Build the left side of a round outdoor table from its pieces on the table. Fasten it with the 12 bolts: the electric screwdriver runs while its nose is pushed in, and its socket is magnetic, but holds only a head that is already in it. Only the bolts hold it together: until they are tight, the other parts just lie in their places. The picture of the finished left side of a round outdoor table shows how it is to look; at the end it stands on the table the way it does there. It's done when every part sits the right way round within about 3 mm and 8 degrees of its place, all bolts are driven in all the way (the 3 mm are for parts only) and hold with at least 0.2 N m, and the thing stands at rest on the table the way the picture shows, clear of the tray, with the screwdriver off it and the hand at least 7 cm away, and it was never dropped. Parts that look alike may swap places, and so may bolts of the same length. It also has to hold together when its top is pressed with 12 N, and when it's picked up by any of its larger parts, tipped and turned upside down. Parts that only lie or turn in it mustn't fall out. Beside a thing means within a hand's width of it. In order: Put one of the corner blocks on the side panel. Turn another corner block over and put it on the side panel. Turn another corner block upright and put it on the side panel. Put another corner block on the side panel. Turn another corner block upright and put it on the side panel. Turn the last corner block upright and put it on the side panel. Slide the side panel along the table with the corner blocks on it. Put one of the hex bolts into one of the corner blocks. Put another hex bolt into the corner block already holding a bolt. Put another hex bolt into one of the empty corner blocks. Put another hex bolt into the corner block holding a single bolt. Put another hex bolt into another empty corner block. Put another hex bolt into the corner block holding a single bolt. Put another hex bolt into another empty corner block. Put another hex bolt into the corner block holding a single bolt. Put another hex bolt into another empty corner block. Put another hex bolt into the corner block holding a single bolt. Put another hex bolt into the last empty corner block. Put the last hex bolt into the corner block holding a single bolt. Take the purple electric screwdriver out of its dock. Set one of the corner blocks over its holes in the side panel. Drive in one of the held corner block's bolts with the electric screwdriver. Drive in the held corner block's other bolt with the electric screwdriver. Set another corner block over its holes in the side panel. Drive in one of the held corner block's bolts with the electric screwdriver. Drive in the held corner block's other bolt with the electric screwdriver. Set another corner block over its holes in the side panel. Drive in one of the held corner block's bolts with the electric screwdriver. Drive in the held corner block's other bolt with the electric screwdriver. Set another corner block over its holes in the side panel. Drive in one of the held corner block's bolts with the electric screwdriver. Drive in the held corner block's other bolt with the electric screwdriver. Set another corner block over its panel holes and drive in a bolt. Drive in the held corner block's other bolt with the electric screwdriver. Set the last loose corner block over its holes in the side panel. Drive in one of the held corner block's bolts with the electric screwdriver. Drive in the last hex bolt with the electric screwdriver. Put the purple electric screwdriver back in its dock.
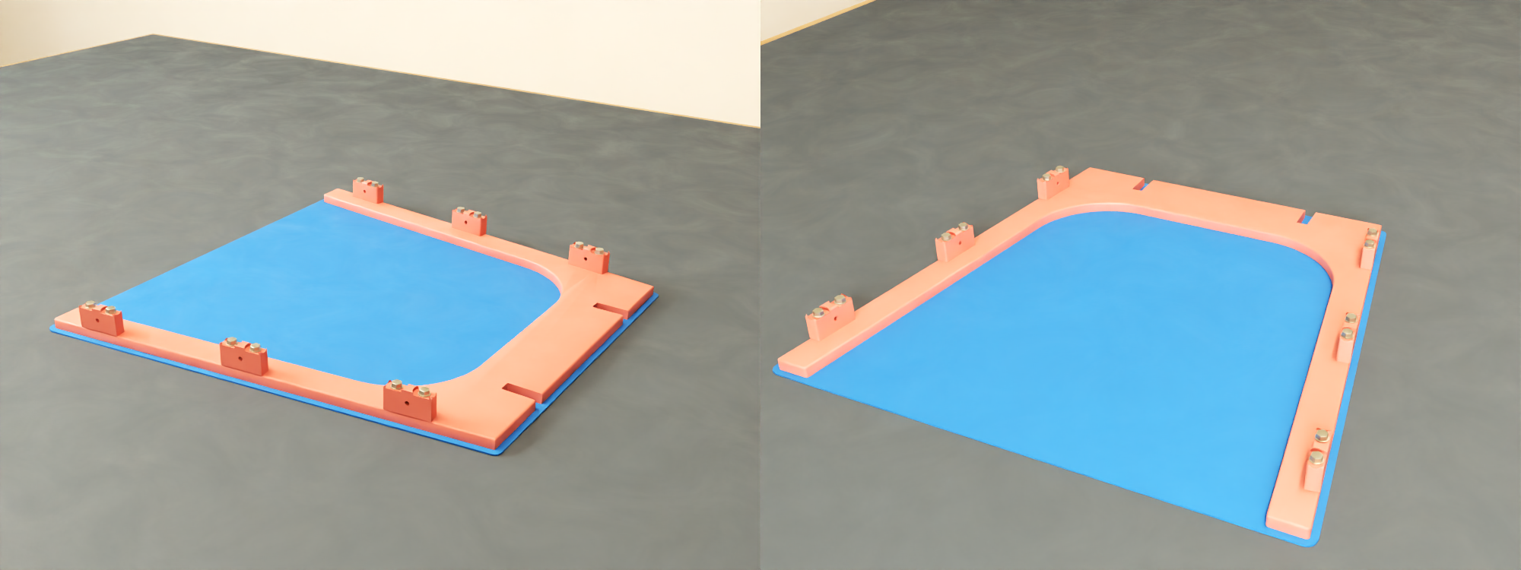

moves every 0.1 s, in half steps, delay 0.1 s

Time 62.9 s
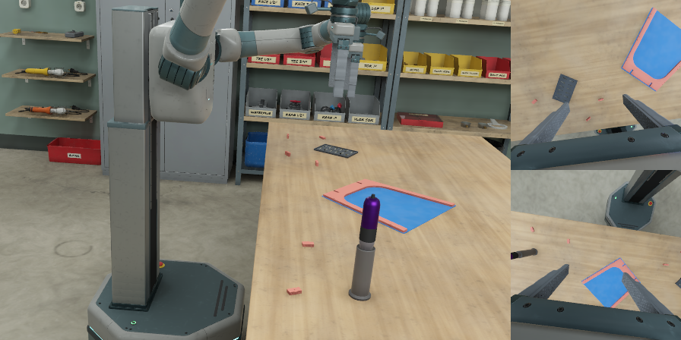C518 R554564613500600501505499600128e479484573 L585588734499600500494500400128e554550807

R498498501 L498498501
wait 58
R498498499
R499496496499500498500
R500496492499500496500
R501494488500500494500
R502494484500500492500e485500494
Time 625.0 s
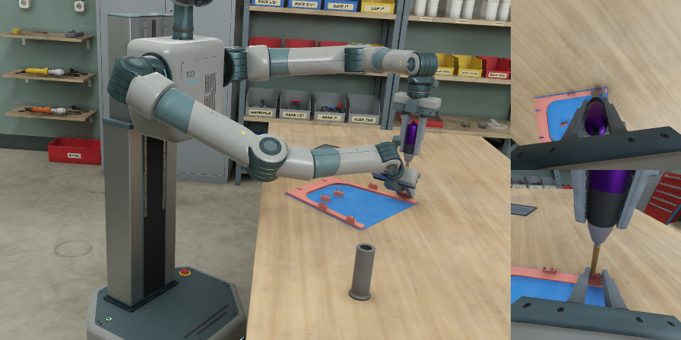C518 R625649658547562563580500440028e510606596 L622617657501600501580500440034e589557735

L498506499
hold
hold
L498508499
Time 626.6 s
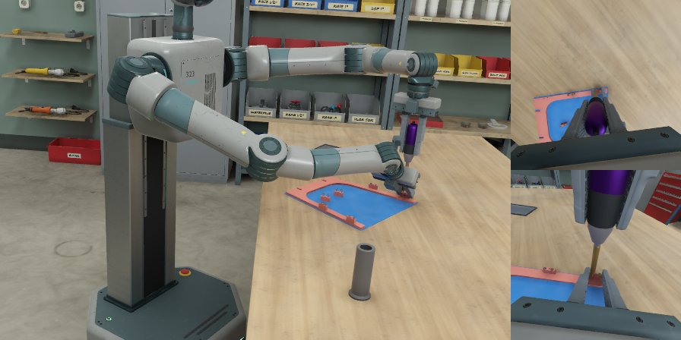C518 R625649658547562563580500440028e510606596 L622617657501600501580500440034e589557735

hold
hold
hold
hold
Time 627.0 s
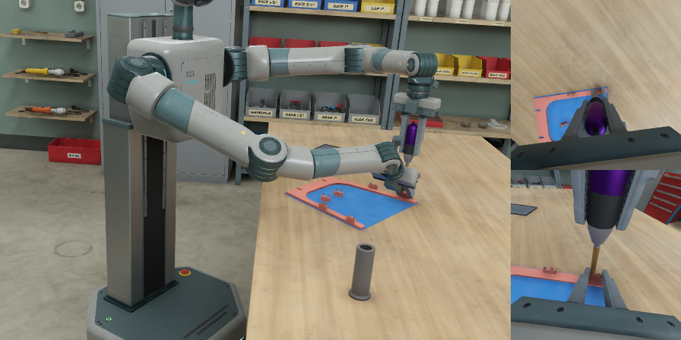C518 R625649658547562563580500440028e510606596 L622617657501600501580500440034e589557735

hold
L498508499
hold
hold
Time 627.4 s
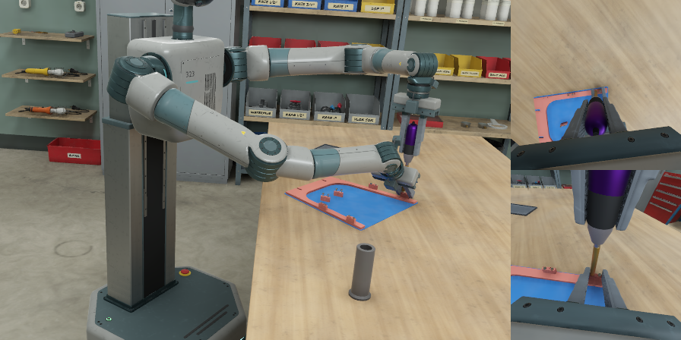C518 R625649658547562563580500440028e510606596 L622617657501600501580500440034e589557735

hold
hold
hold
hold
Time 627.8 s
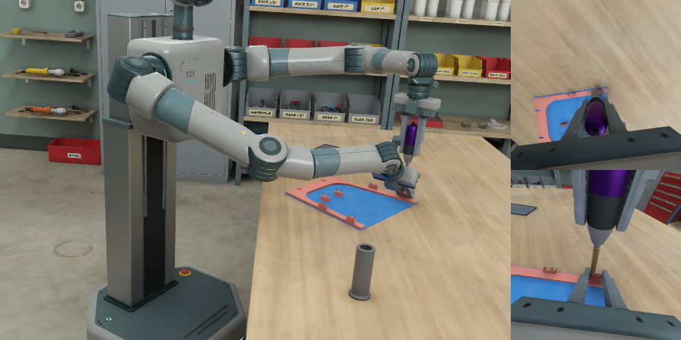C518 R625649658547562563580500440028e510606596 L622617657501600501580500440034e589558735

L498508501
hold
hold
hold
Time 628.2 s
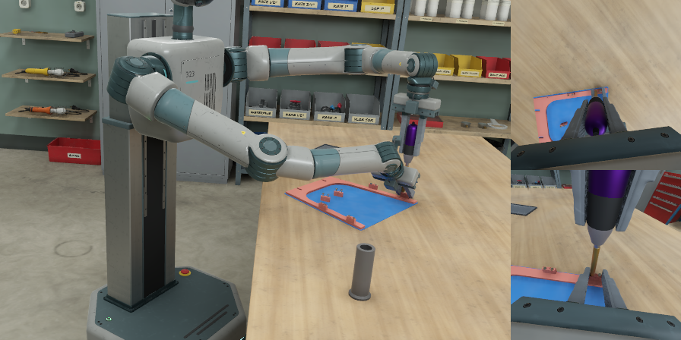C518 R625649658547562563580500440028e510606596 L622617657501600501580500440034e589558735

hold
hold
hold
L498508499
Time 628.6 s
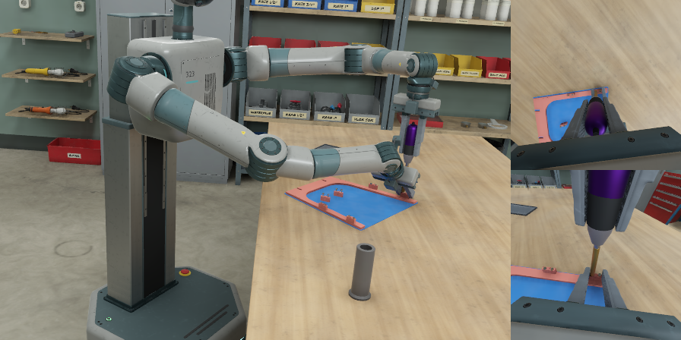C518 R625649658547562563580500440028e510606596 L622617657501600501580500440034e589558735

hold
hold
hold
hold
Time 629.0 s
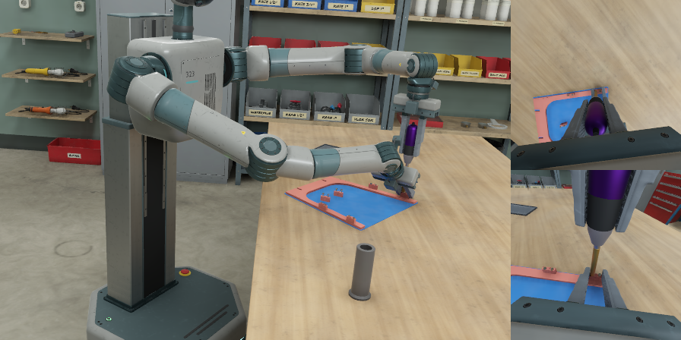C518 R625649658547562563580500440028e510606596 L622618657501600501580500440034e589558735

hold
L498508501
hold
hold
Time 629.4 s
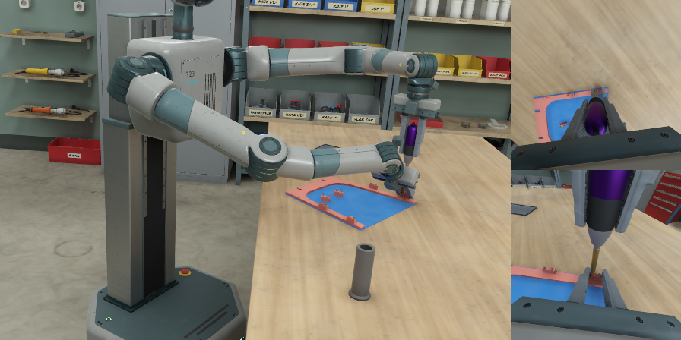C518 R625649658547562563580500440028e510606596 L622618657501600501580500440034e589558735

hold
hold
hold
hold
